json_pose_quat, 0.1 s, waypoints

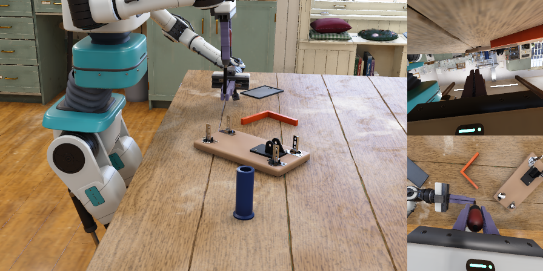R 394 61 229, 6 0 -100, -9 -100 0, 33. L 391 72 88, -8 -99 -9, 100 -8 0, 3. Base. Camera 485 -1640 619, -9 93 -36, 100 10 1
{"right": {"position": [0.394, 0.061, 0.229], "rotation": [0.001, 0.999, -0.045, 0.029], "gripper": 0.033}, "left": {"position": [0.391, 0.072, 0.088], "rotation": [0.458, 0.543, 0.500, -0.495], "gripper": 0.003}, "base": [0.000, 0.000, 0.000]}

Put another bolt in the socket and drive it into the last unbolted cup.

{"right": {"position": [0.394, 0.060, 0.235], "rotation": [0.001, 0.999, -0.043, 0.027], "gripper": 0.000}, "left": {"position": [0.391, 0.071, 0.090], "rotation": [0.459, 0.542, 0.499, -0.496], "gripper": 0.005}, "base": [-0.001, 0.000, 0.000]}
